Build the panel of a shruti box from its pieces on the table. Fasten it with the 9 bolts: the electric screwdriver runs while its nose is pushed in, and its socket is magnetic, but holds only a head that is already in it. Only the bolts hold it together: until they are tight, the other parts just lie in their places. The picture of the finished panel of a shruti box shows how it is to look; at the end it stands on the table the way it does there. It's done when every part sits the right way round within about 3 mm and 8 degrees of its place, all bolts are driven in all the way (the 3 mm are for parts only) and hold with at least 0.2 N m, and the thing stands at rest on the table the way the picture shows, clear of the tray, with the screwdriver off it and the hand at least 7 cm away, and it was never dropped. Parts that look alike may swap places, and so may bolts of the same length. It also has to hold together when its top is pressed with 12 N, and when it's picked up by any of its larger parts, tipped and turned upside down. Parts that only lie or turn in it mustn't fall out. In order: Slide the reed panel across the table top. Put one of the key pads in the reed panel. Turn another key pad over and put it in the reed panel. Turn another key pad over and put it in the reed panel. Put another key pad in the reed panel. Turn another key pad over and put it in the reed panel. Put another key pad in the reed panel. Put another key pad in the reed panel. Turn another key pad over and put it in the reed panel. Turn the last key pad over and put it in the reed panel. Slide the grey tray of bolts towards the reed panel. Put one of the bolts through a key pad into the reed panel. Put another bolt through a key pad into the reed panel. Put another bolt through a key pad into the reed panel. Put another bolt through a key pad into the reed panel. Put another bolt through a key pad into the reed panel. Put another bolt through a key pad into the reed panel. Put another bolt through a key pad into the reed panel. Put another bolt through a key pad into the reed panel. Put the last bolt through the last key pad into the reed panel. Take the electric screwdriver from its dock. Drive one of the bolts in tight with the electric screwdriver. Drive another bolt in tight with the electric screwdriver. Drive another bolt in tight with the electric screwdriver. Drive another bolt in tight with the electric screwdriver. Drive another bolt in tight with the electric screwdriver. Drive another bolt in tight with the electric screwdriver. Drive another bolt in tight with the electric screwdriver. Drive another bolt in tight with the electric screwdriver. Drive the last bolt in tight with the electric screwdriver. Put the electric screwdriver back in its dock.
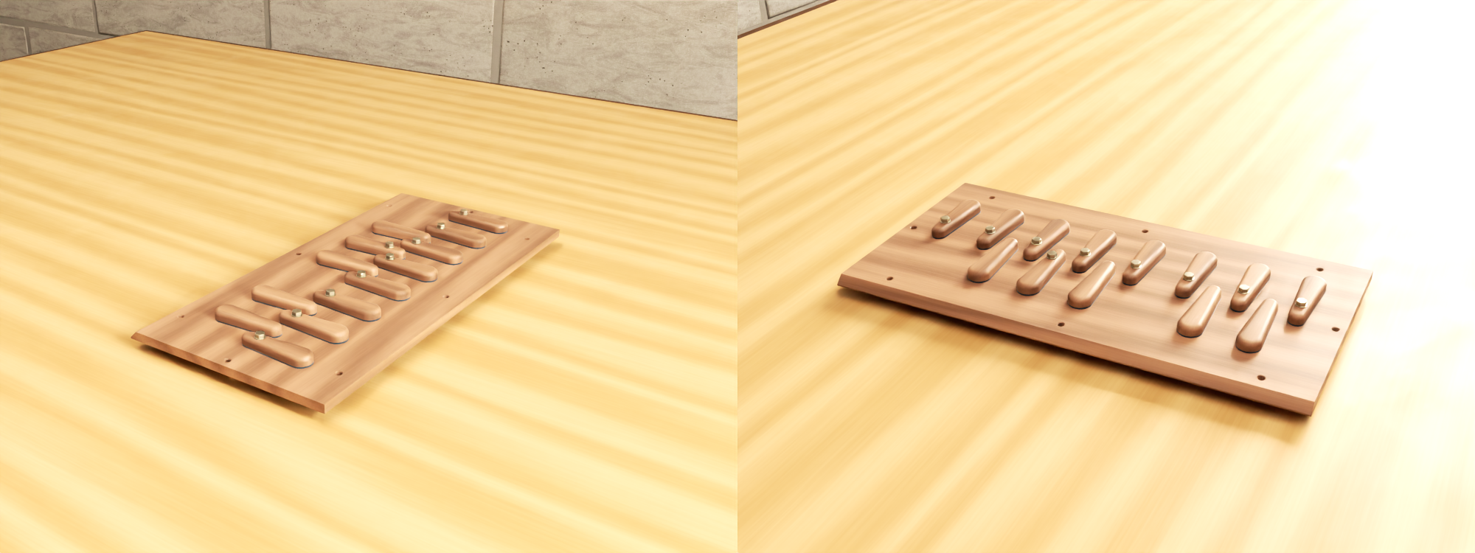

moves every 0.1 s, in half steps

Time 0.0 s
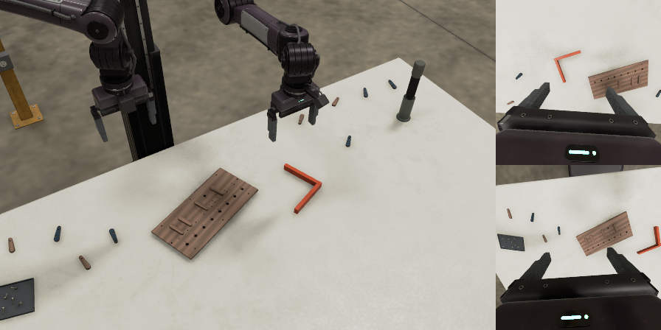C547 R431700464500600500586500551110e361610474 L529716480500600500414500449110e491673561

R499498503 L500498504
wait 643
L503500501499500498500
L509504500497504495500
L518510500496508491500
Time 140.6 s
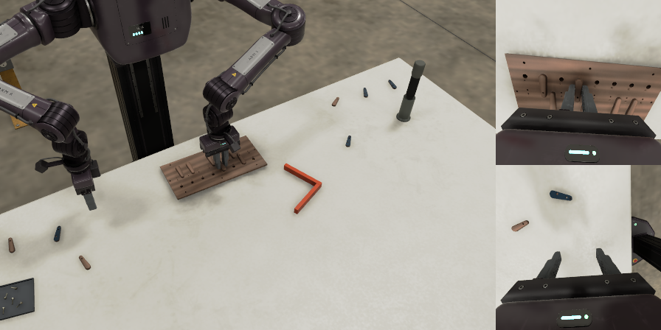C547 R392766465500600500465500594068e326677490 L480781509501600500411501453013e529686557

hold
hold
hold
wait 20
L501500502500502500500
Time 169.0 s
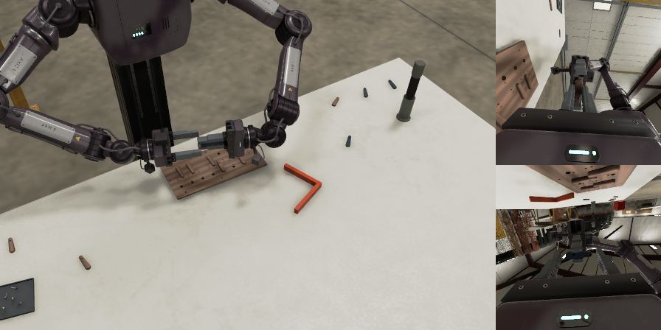C547 R467748502598500518482500598068e337701489 L465748501402500482500400500013e536708586

R492500502 L506498504
R479498499 L520498506
R456500492497500504500 L537506511505498491500
R428506484493500508500 L550520520512498470500
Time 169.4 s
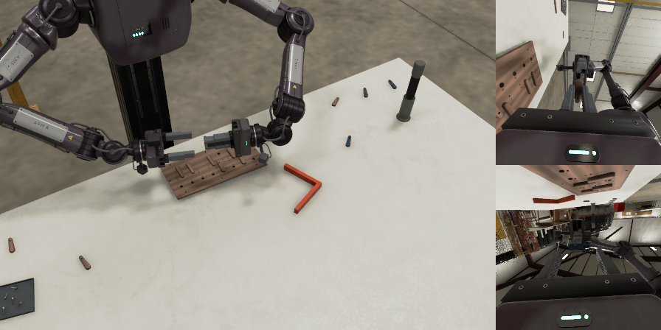C547 R460748500598502518482502598068e333698490 L471750502402506481494400497013e537706587

R409512473479498521500 L554532529518498449500e532434516
R407522458457494545500 L554542534524498431500
R407528450444488558500 L555550536529494422500
R402532445442480564500 L558552537529492417500
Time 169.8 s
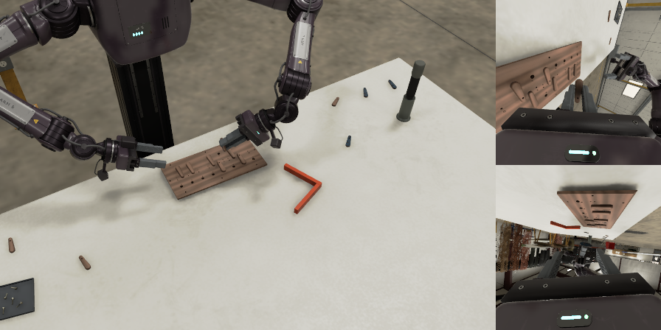C547 R441753492592535517474522594068e318681499 L482758508416552483451415481013e543692592

R400534444444474567500 L560550538527490418500
R397532443446468568500 L563546538526488416500
R394532442451464568500 L563544538524486417500e499468461
R393528440458460569500e526498467 L559540536521486419500
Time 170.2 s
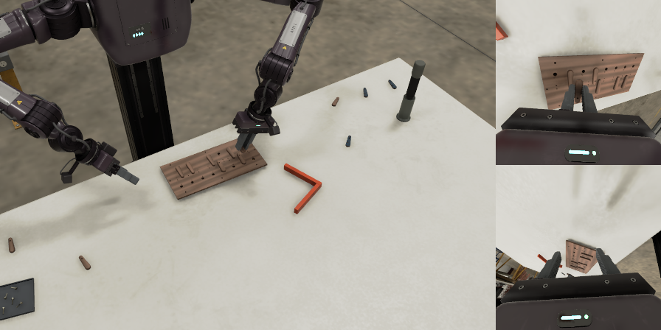C547 R415761478554584510435534568068e314676502 L497771518472596494413472459013e544684588

R393524440465456570500 L550536529514488433500
R397518443471454569500 L533536517508492456500
R414514455479460561500 L517538512504496480500
R441506469486470545500 L506532508501500493500
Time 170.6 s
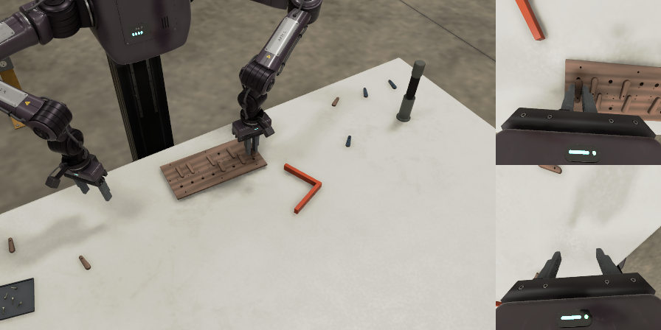C547 R395765466508600502408507539068e323676493 L504778521500600499411499454013e542683579

R464502484492482526500e529498473 L500524504
R484500494496492511500 L497512504
R497498499498498505500
R501498502499500503500
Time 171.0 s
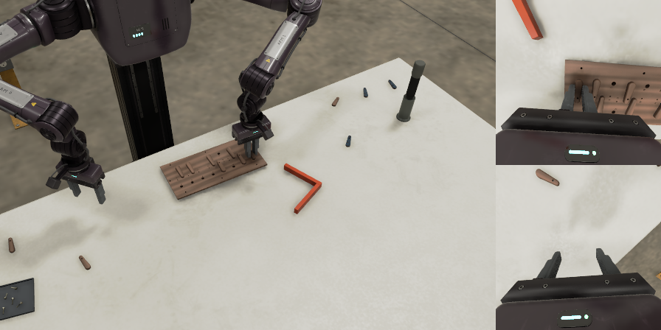C547 R392765465500600500406500533068e326676490 L504781521500600499411500454013e542685579

hold
hold
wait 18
L499500503500498500500
L499502503
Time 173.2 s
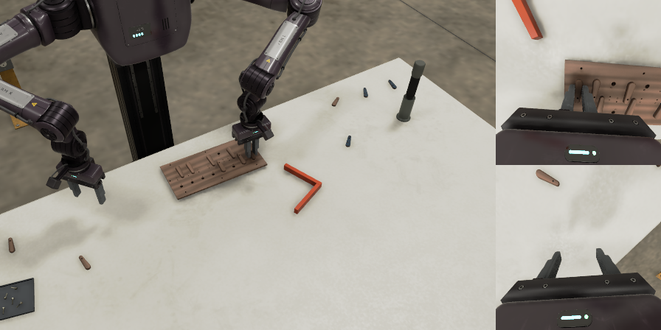C547 R392765465500600500406500533068e326676490 L504781521500600499411500454013e541685579

L501504502
L501504502
L499502503
L499502503
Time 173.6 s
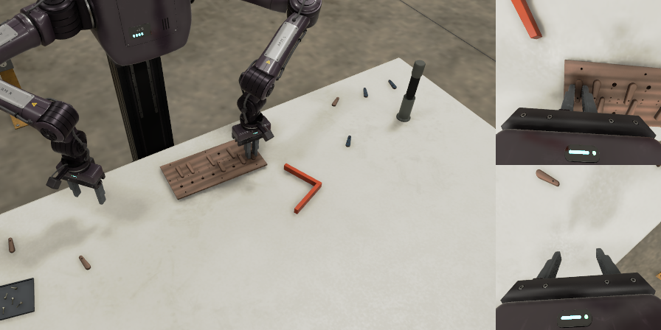C547 R392765465500600500406500533068e326676490 L503782521500600499411500454013e541686579

L501504502
hold
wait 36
L499500503500500500515
L499500503500500500508
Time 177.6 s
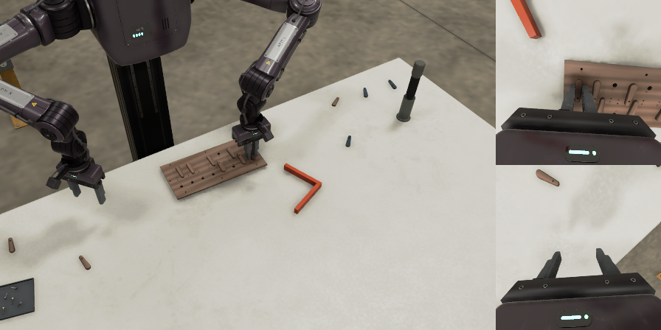C547 R392765465500600500406500533068e326676490 L503782521500600499411500453013e541686578

hold
hold
hold
hold
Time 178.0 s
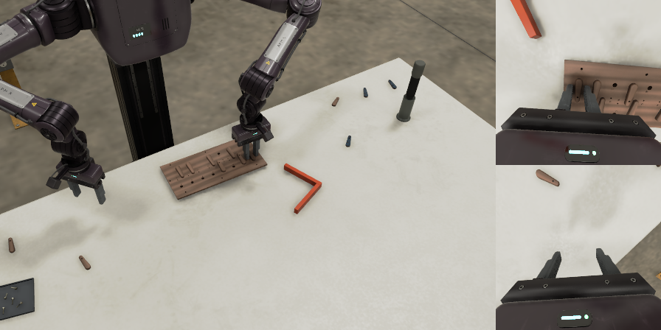C547 R392765465500600500406500533068e326676490 L503782521500600500411500454021e541686578

R501498502500500500464
R499500494500494500500 L501494502
R499504480500484500500 L501482502
R500508458500464500500 L507462505498506501500
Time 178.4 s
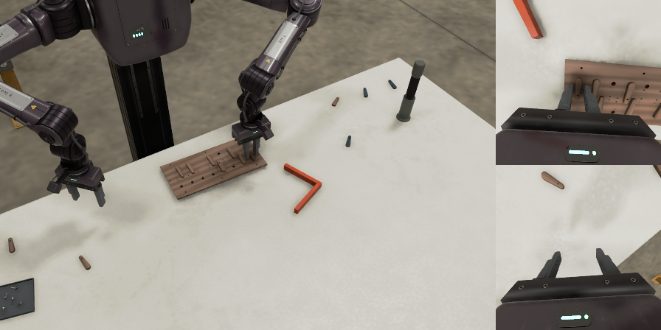C547 R392766461500600501403500524067e327676489 L504780521500600499411500454021e541685579

R501510433500444500500 L516446515500514500500e511466519
R501512415499432498500 L529450528500534500500e515450531
R500514407497426499500 L547466542500560500500
R500516404497424499500 L559480554500576500500
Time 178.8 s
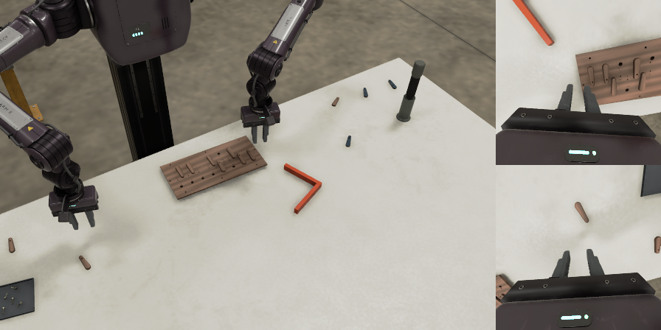C547 R392770441500600501404501472032e335676484 L512770528500600499401500487021e545677587

R501514406498424501500 L562486559502578499500
R500520422498438501500 L562488559502578499500e509480569
R501530446497458499500 L562488559500580500500
R499534474499476498500 L558486556500576500500
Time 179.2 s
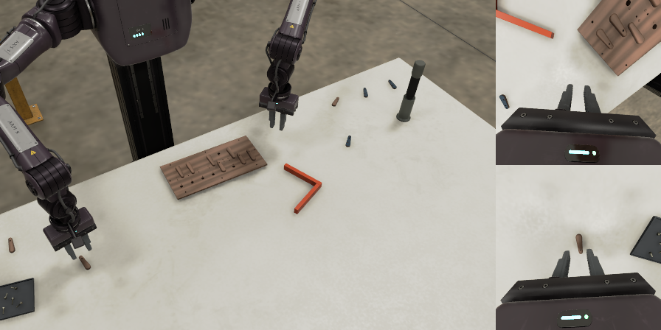C547 R392776426500600501423501436032e346678478 L526768541499600499411500546021e547673605

R500532491 L552486553502570499500
R500524500498498501500 L542490542502556499500
L529494528500538500500
L516496515500522500500
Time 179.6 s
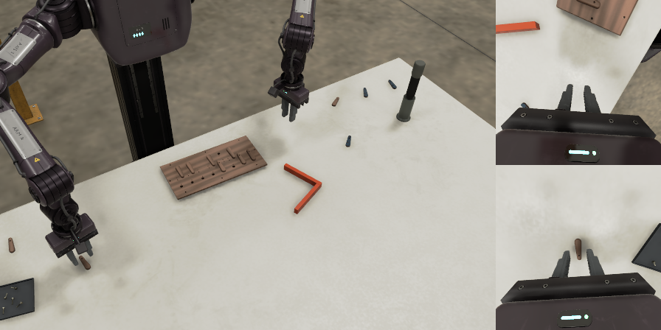C547 R392780425500600501425500434032e348680477 L533766548499600499432500573021e546672617

hold
hold
hold
hold
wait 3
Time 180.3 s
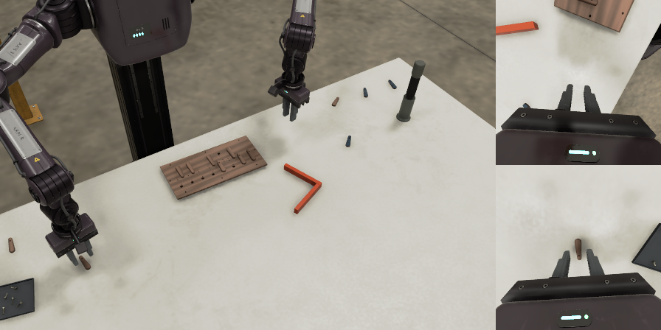C547 R392780425500600500425500434032e348680477 L534766548499600500435500576021e546672617

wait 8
R499500503
R498508501
R498514501
R498518501500502500500
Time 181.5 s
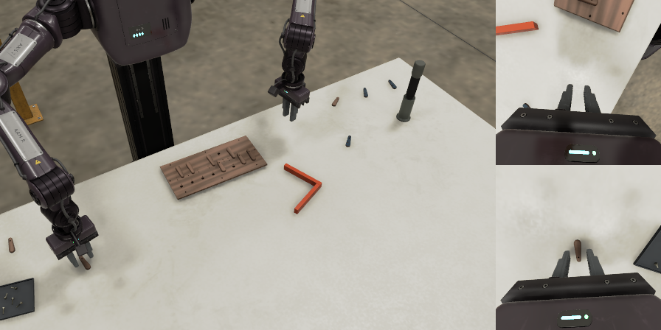C547 R392782425500600500425500434032e349681477 L534766548499600500435500576021e546672617

R501518502
R501516502
R499512503
hold
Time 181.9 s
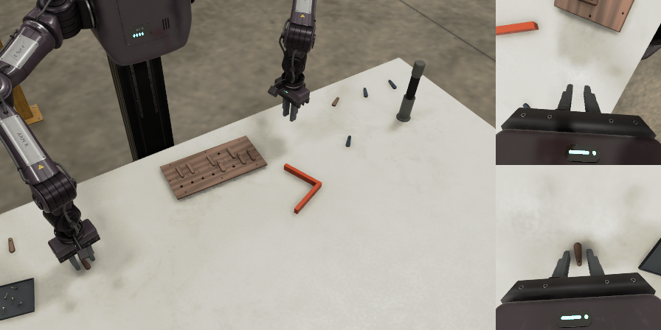C547 R392786425500600500424500435032e350683477 L534766548499600500435500576021e546672617

hold
hold
R500498500500500500468
hold
R499498503
